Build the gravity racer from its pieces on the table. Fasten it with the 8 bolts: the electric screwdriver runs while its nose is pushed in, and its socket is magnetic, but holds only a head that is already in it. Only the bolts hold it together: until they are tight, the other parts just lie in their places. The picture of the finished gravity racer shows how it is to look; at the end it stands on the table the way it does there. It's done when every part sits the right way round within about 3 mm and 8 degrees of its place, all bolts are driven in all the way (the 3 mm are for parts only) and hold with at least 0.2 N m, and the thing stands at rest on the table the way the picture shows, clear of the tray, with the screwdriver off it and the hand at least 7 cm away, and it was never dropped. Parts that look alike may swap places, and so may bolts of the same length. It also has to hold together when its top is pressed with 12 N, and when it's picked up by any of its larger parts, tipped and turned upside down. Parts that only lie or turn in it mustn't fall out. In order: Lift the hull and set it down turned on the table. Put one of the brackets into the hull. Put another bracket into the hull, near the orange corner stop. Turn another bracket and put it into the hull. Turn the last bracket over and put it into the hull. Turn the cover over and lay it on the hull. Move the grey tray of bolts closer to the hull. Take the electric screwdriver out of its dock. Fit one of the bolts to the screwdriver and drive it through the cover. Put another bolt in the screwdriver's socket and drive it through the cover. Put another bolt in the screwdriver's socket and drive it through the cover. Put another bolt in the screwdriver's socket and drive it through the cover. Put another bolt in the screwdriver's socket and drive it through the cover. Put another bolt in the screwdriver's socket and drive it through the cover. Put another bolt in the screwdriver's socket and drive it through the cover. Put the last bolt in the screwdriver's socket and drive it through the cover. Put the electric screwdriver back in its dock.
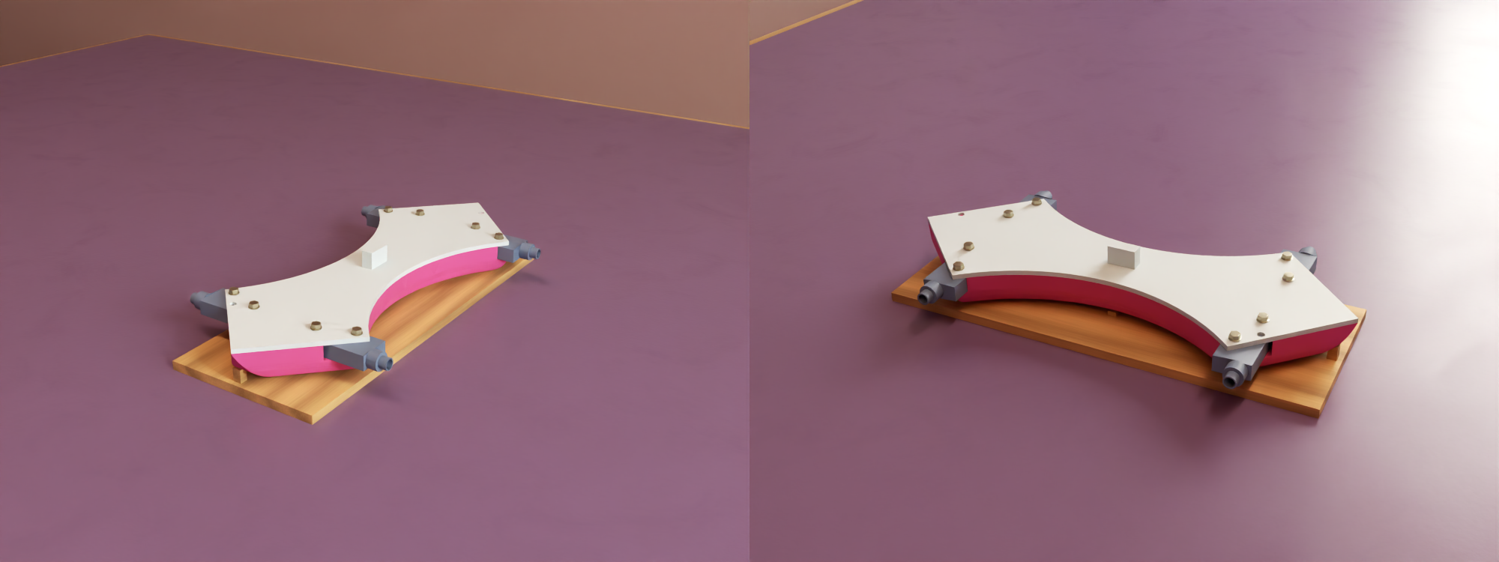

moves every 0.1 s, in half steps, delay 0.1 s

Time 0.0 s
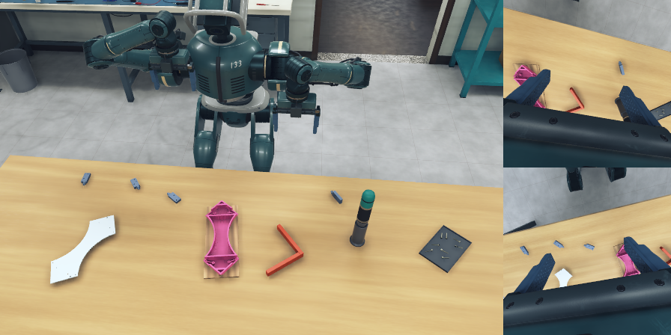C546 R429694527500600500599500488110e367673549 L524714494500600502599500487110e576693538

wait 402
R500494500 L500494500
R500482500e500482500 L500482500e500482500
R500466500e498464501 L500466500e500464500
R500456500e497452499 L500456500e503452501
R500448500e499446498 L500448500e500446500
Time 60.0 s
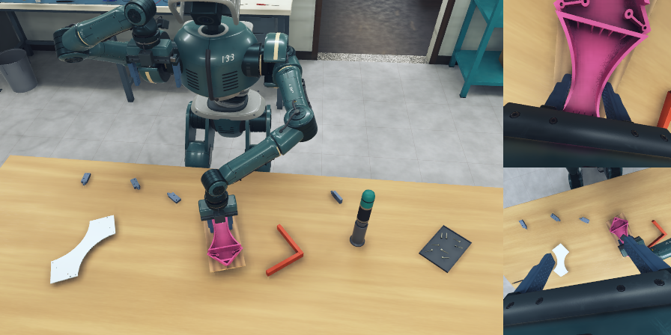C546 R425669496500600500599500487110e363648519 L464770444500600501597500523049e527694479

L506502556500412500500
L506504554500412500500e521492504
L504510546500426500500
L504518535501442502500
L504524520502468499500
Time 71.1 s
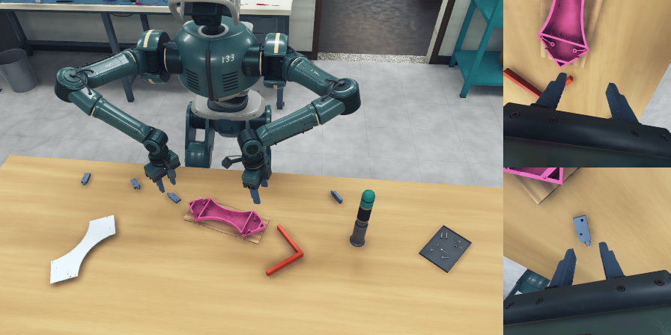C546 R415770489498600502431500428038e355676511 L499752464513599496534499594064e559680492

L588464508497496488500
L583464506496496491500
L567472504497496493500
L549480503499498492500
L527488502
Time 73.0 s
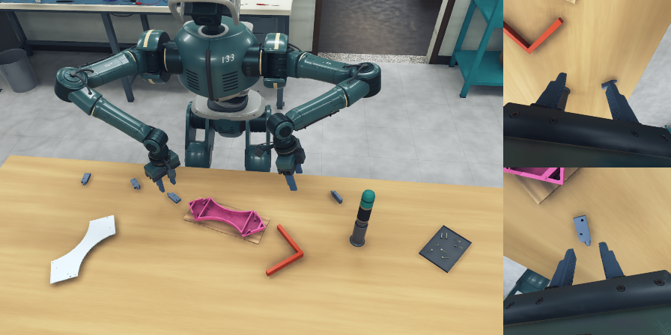C546 R415770489498600502431500428038e355676511 L525741467524597493531499595064e575678507

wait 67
R500508500
R501518502
R499530503
R499538503e495538498
R501538502 Le500492500
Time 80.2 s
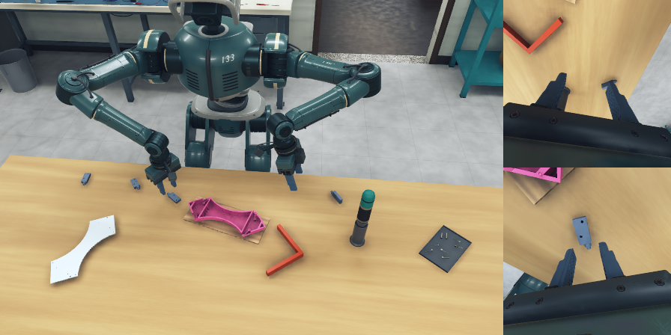C546 R415775489498600502431500428038e356678510 L525741467524597493531499595064e575678507

R500532500e500528496
R502524499
R501520502500500500493
R500510500
R501504502500500500495
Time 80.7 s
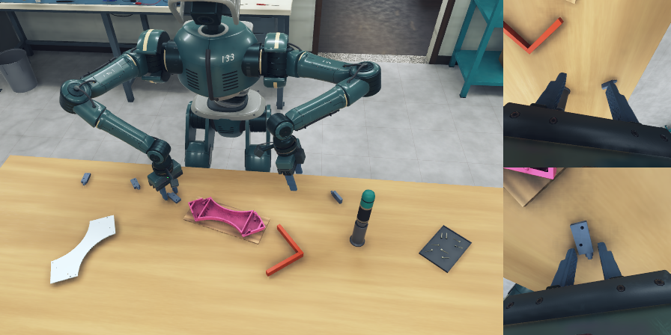C546 R415782489498600502431500428031e356686509 L525742467524597493531499595064e575677507

hold
R500500500
R500500500500500500493
hold
R500500500500500500494
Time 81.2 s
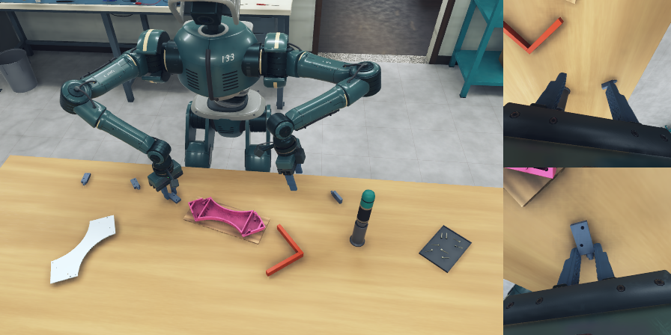C546 R415782489498600502431500428022e356686509 L525741467524597493531499595064e575677507

hold
R500500500500500500493
hold
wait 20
R500496500
R500490500
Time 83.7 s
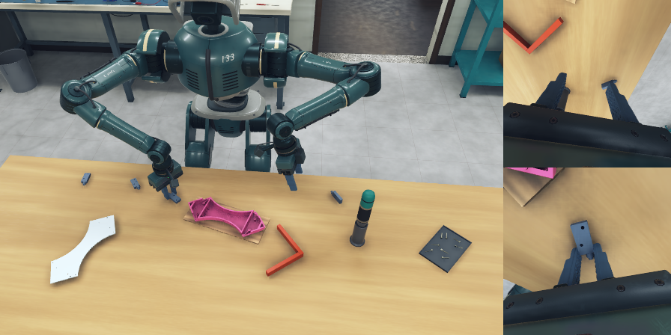C546 R415782489498600502431500428021e356686509 L525741467524597493531499595064e575677507

R500474500
R501454502500502500500
R511444500500512500500
R527448497500526500500
R551460493500546500500e534478479
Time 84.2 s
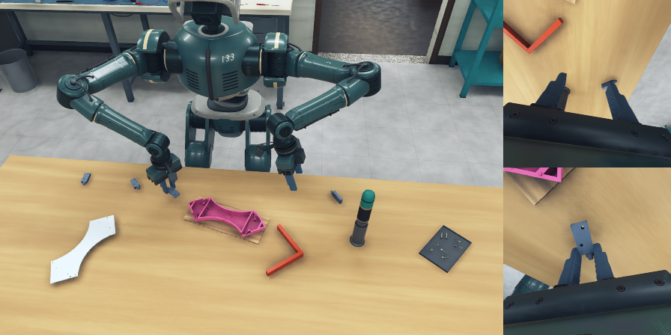C546 R416773490498600502428500430021e354682511 L525741467524597493531499595064e575677507

R570476492500566500500
R582484489497576499500
R585488490497580499500
R583492491499580498500
R582494489499580498500e572500470
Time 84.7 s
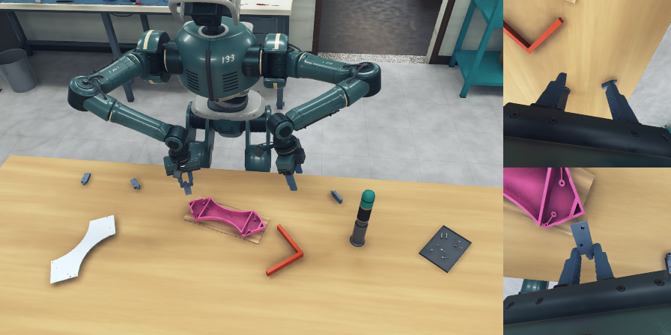C546 R435766487499600501401499483021e368679502 L525741467524597493531499595064e575678507

R570500490497568499500
R551512493497550499500
R532518497499532498500
R513518499
R502512499500504500500
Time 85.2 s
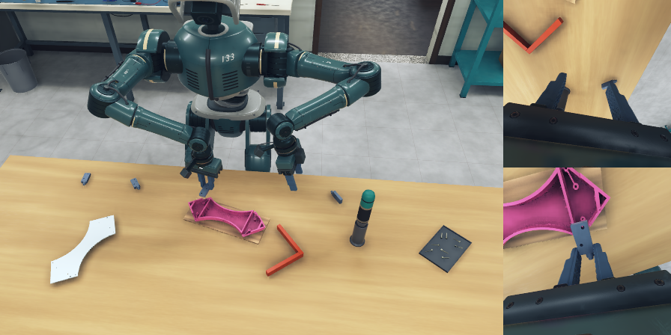C546 R451768484500600501407500537021e383681496 L525742467524597493531499595064e575677507

hold
hold
hold
hold
R500500500
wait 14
R500502500
R500506500
R498512501
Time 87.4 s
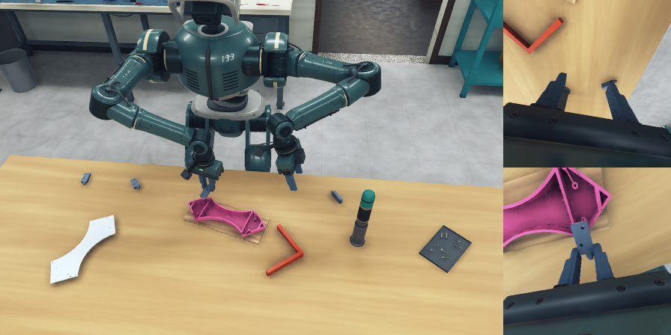C546 R451769484500600501408500539021e384682496 L525741467524597493531499595064e575677507

R498518501
R498522501
R500524500
R500522500501498502500
R499516498
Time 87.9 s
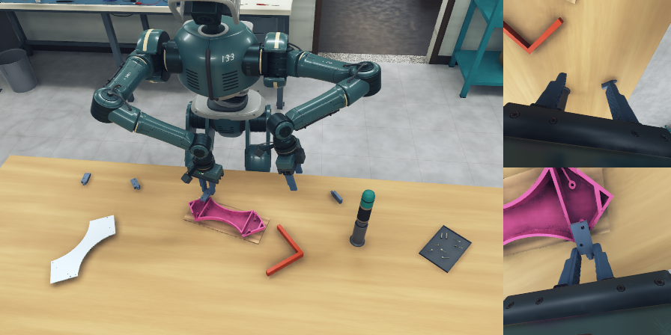C546 R451774484500600501408500539021e384685496 L525741467524597493531499595064e575677507

R499512498500500500500
R502508499
R502506499
hold
hold
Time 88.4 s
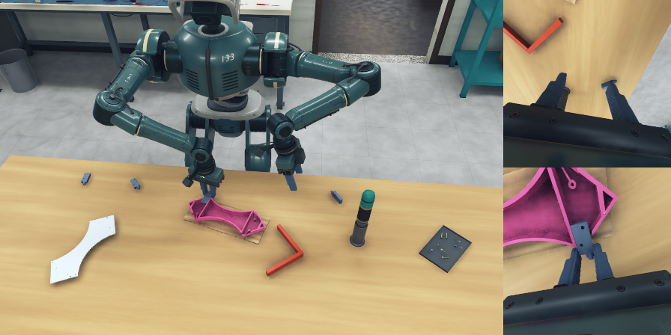C546 R451778484500600501408499539021e385687495 L525741467524597493531499595064e575677507

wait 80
R502502499500500500506
hold
R500500500500500500514
R500500500500500500508
hold
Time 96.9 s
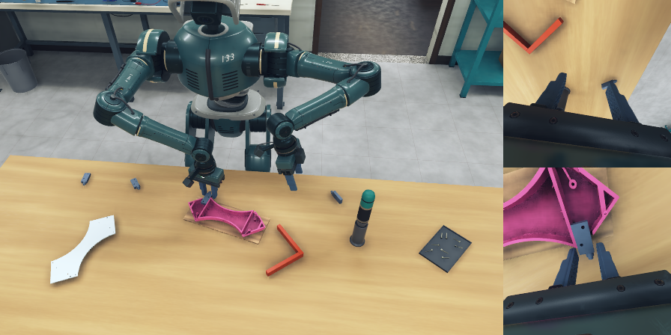C546 R451778484499600501408499539034e386687495 L525741467524597493531499595064e575677507

hold
R500498500
R500486500
R497470499502500499505
R489456500502490499500
R477446503500478500500
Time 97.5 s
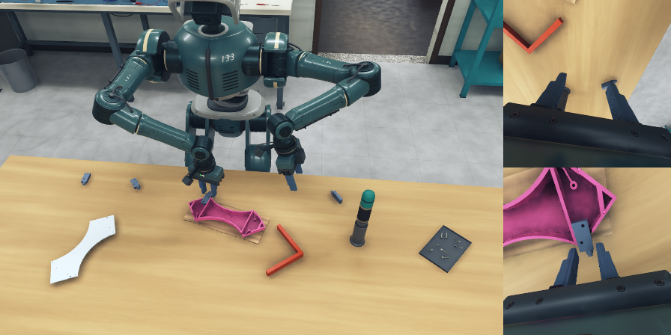C546 R451774484500600501408499539032e385686496 L525741467524597493531499595064e575677507

R453452507500458500500
R431466512500438500500
R417480515500424500500e423476535
R411486516500418500500
R416490516500416500503
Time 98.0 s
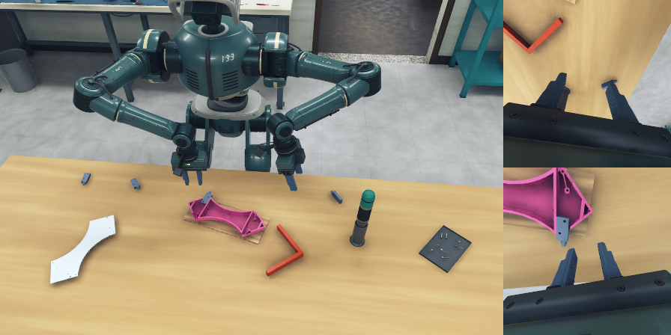C546 R437764487500600501400500493034e369678502 L525742467524597493531499595064e575677507

R420490517500414500500
R424494515501414502500
R427496513501414502496e443492550
R432496514501414502500
R438496513500414500500
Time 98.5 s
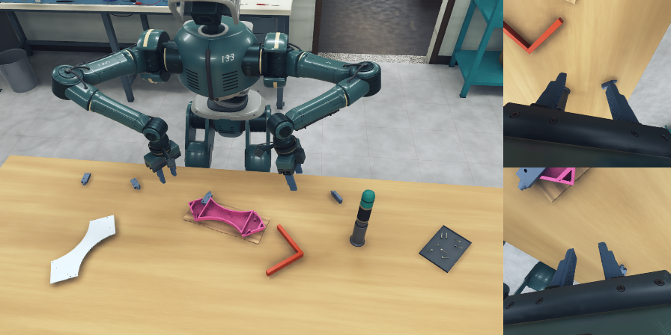C546 R415761491500600500435500424033e350676516 L525742467524597493531499595064e575677507

R442498512500414500500e458500548
R446500510500414500500
R449502509501414502500
R452504510499414503503
R456506510498414501500
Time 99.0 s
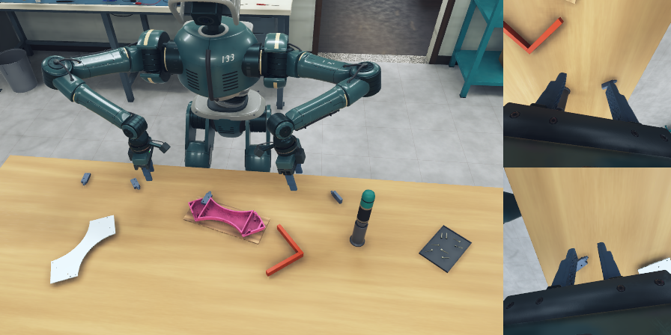C546 R399761495500600500511500401033e339676529 L525741467524597493531499595064e575677507

R460508508500414500500
R464508507501414502500
R468510507499414503500e481520532
R473512507498414501500
R477514508500414500504
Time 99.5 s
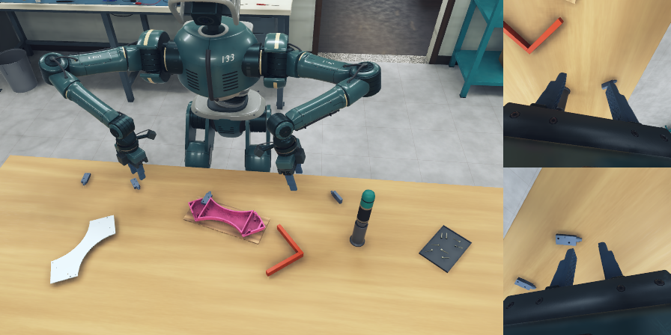C546 R388763497501600499580499440036e332680540 L525741467524597493531499595064e575677507

R481516506501414502500e491520519
R485518506499414503497 Le500498500
R489518505498416501500e496514510
R493518503498422501500
R494516502500438500500
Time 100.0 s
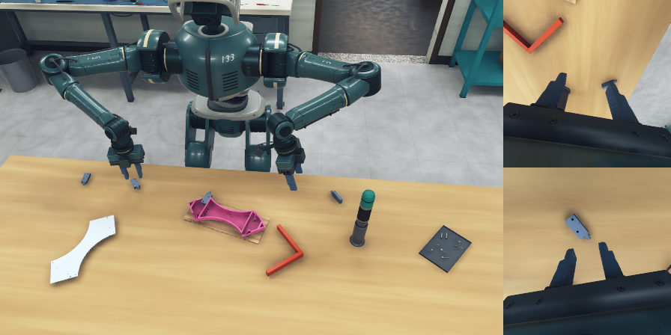C546 R383767499501600498599499516037e330684545 L525741467524597493531499595064e575677507

R496510502500458500500
R499506503501478502500
R501502502501492502504
hold
R500500500500500500497
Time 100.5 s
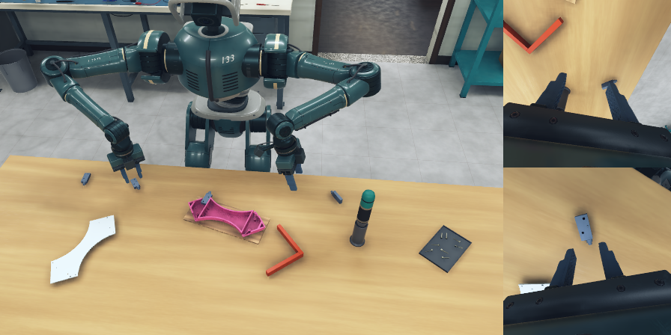C546 R382770499501600499587499549041e330686545 L525741467524597493531499595064e575678507

hold
hold
hold
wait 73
R500504500
R498512501
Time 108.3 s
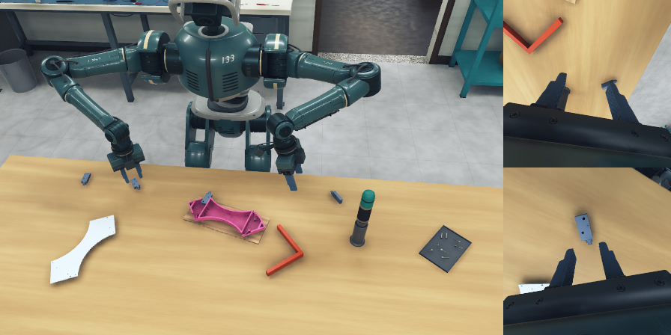C546 R382770499501600499587499549038e330686545 L525741467524597493531499595064e575678507

R498522501
R498532501
R498538501499498498500
R500534500
R500530500500500500503
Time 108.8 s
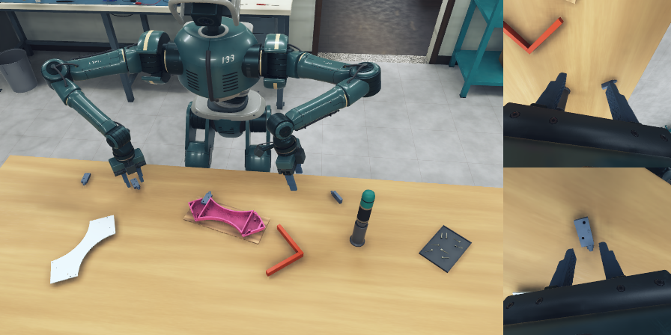C546 R382777499502600499587499549038e330688543 L525741467524597493531499595064e575678507

R500524500
R500516500500500500493
R501508502500500500493
R500504500500500500493
R500500500500500500496
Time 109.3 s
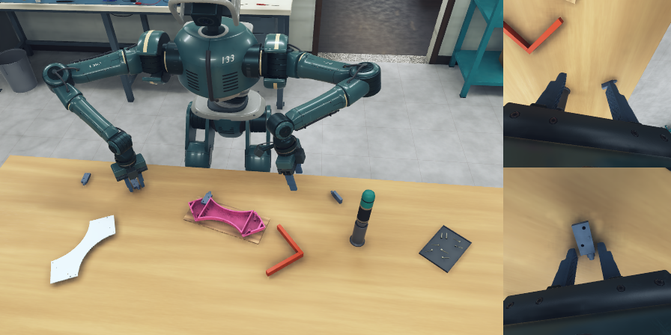C546 R382782499502600499587499549034e331690541 L525741467524597493531499595064e575678507

Re501494497
hold
R499500498498500501493
hold
R500500500500500500493
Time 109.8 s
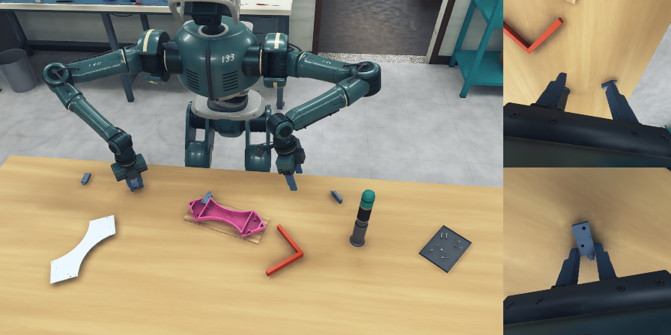C546 R382782499502600499587499549023e331690541 L525742467524597493531499595064e575677507

hold
R500500500
hold
R500500500500500500493
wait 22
R500494500
R500482500
R500462500
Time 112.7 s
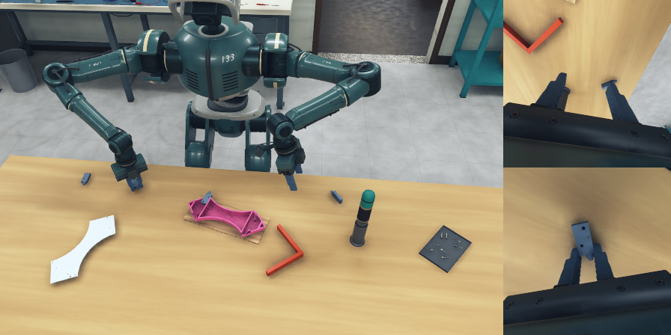C546 R382782499502600499587499549021e331689541 L525741467524597493531499595064e575677507

R506448498500502500500
R519446483500508500500
R534454468502514499500
R552474454502522499500
R565490444500528500500e548486414
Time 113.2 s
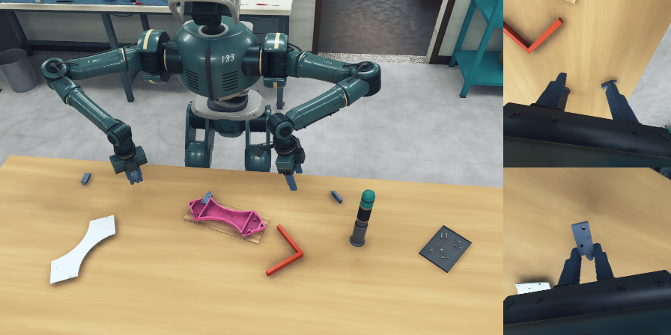C546 R386770496502600499590499544021e332685540 L525741467524597493531499595064e575677507

R571500437500530500500
R572502435500530500500
R571504437500530500500
R571502437500532500500
R570502440499532498500
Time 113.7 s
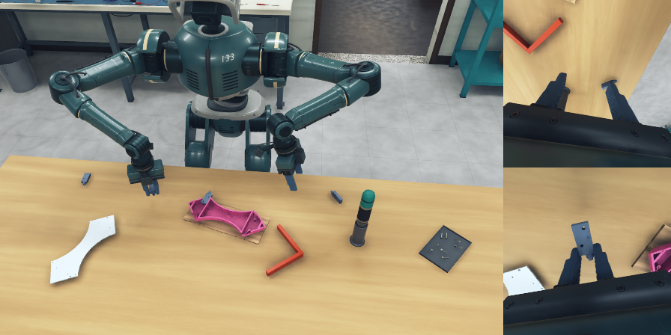C546 R404769479501600499598500518021e347684517 L525741467524597493531499595064e575677507

R570502440497530499500
R569502438498530501500
R570500435500530500500e578506454
R571500437499530498500
R571498437497530499500
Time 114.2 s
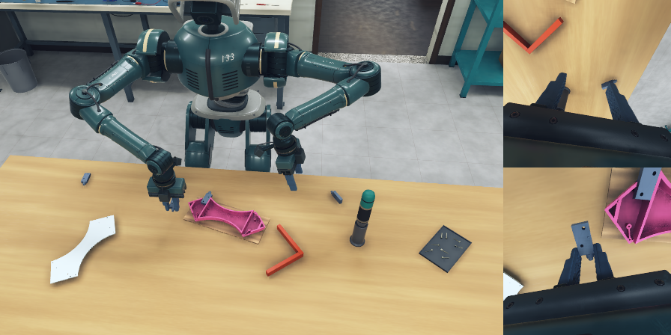C546 R424769462500600500599500488021e367687502 L525741467524597493531499595064e575677507

R571500437498530501500
R565498442500526500500
R547498456500520500500
R531498470498512501500
R513500486
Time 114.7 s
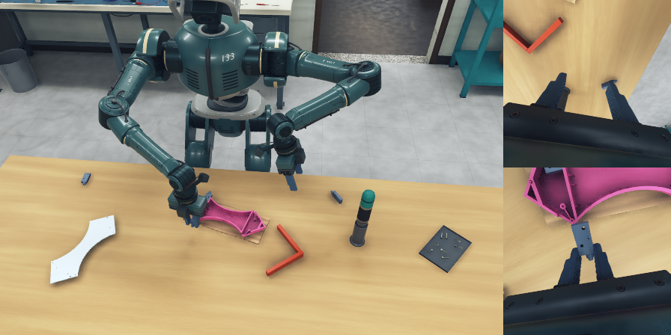C546 R441769447500600500593500463021e389692495 L525742467524597493531499595064e575677507

R505500496500502500500
hold
hold
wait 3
B500503500
B500509500
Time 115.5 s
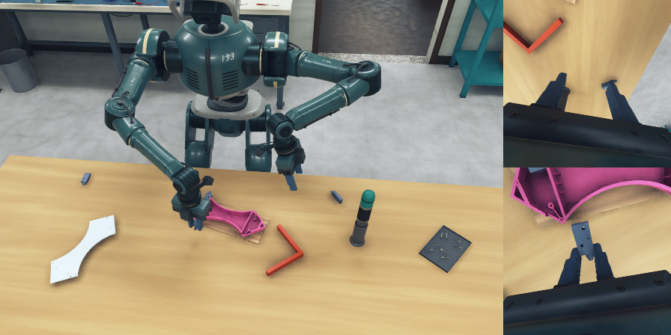C546 R443769445500600500592500461021e392692494 L525741467524597493531499595064e575677507

R500500500 L502500499 B500515500
B500521500
B501526500
B501530500
B501533500
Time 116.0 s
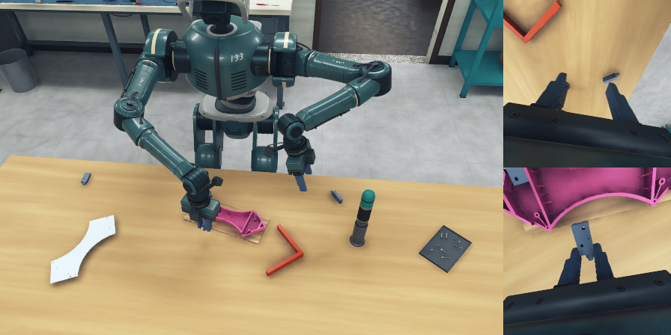C546 R452769444500600500592500461021e401692493 L534741466524597493531499595064e584677506

B500534500
B500533500
B501532501
B501529501
B501526500
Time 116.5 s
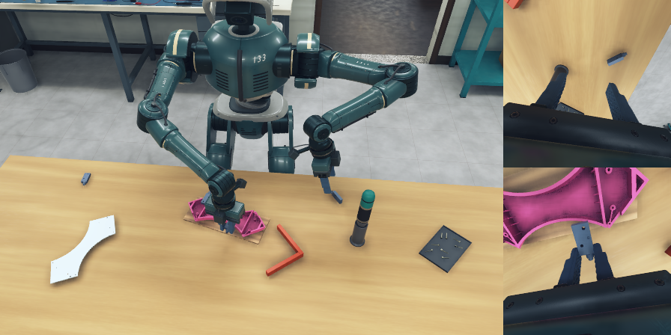C546 R470769441500600500592500461021e419692490 L552741463524597493530499595064e602677503

B500521500
B500515500
B500508500
R498500501499500498500
hold
